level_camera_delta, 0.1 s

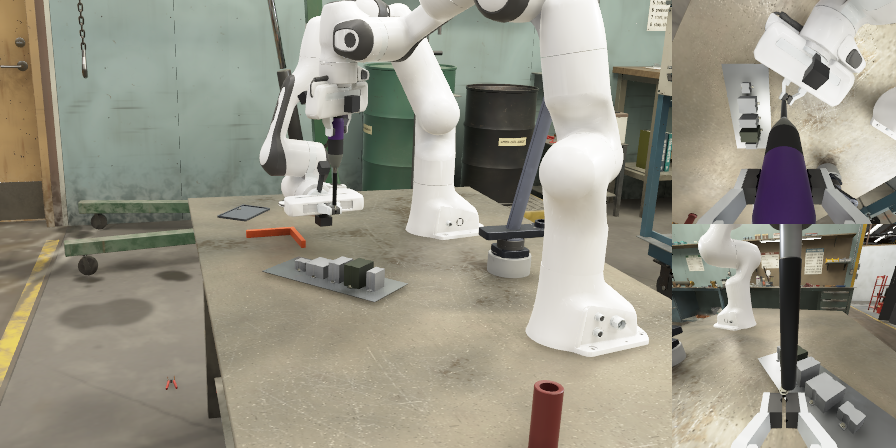R 2 461 1739, 40 0 -92, -92 0 -40, 3. L 6 262 1726, -1 100 1, 58 0 82, 37. Camera 1346, 0 27 96, 100 -1 0

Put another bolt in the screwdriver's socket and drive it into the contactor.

R500500500500500500503 L500504500500500500463
